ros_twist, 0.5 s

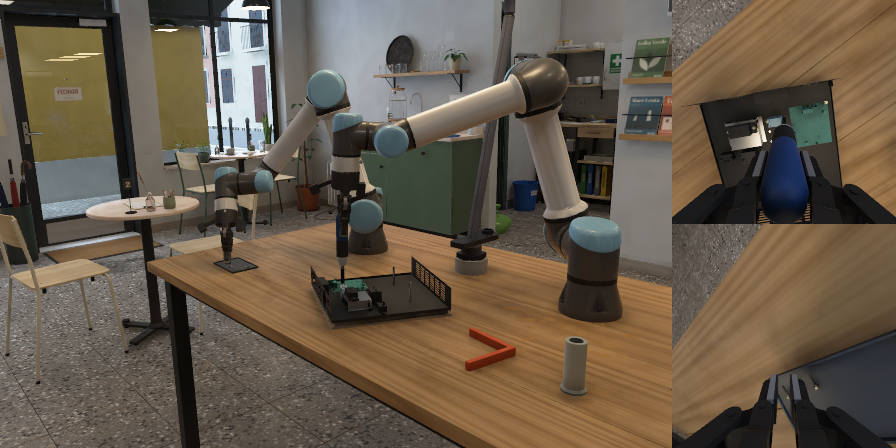R 549 -562 49, 25 35 -91, -52 -74 -42, 12. L 453 -72 212, 5 -4 -100, -61 -79 0, 32. Camera 1423 1109 567, -61 -76 -22, -78 63 -3

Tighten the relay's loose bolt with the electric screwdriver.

right_twist: {linear: {x: 0.000, y: 0.000, z: 0.000}, angular: {x: 0.00, y: 0.00, z: 0.00}}
right_gripper: {position: 0.012}
left_twist: {linear: {x: 0.000, y: 0.000, z: 0.000}, angular: {x: 0.00, y: 0.00, z: 0.00}}
left_gripper: {position: 0.000}
